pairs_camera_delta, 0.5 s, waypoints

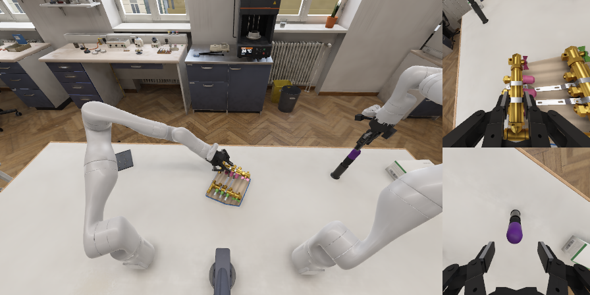R 656 -16 781, 0 68 73, 88 -35 33, 71. L 39 100 915, 75 51 42, -41 86 -32, 26. Camera 826, 0 -68 -73

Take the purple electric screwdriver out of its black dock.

R: position x=+0 y=+1 z=+1 rotation rx=+0.4 ry=-0.1 rz=+0.2 | L: position x=-1 y=+0 z=-1 rotation rx=+0.1 ry=+0.0 rz=+0.0 grip=+15
